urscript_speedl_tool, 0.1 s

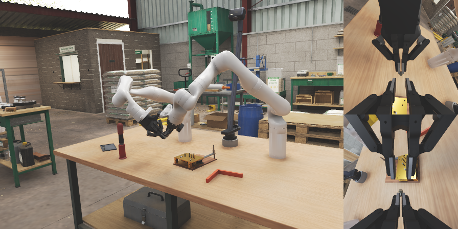R -72 378 1479, 70 71 -4, -55 50 -67, 3. L -34 350 1426, -28 64 71, 55 -50 67, 20. Camera 1297, -1 18 98, 100 5 0

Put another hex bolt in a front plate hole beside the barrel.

speedl(in_tool([0.000, 0.000, 0.000, 0.00, 0.00, 0.00]), a=5) # right
rq_move(246) # right
speedl(in_tool([-0.024, 0.001, 0.057, -0.01, 0.04, -0.11]), a=5) # left
rq_move(186) # left
